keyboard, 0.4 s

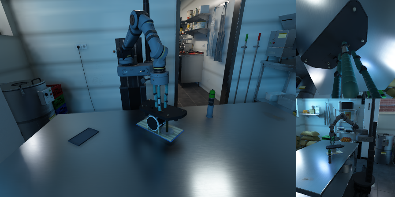R 54 348 739, 1 100 0, 73 -1 -68, 42. Base. Camera 512, -2 37 93, 100 5 0

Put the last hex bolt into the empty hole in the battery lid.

> d1 f6 s1 q2 x25
